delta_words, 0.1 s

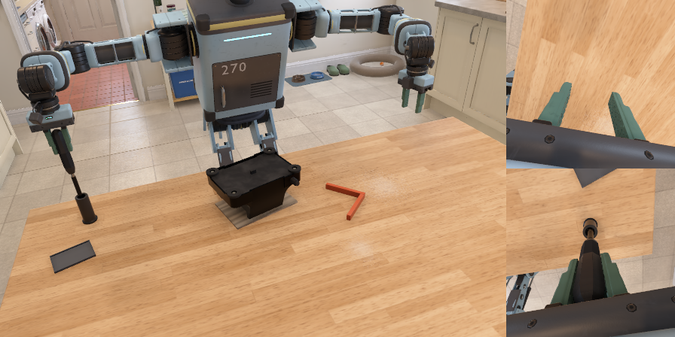R -593 522 1007, 1 100 -1, -94 0 -34, 28. L 514 598 1297, 1 100 0, 46 0 -89, 51. Base. Camera 1550, -4 53 85, 100 7 0

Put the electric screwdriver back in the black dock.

R down 23 away 1 close 28 L right 0 tipaway 0 B500500500
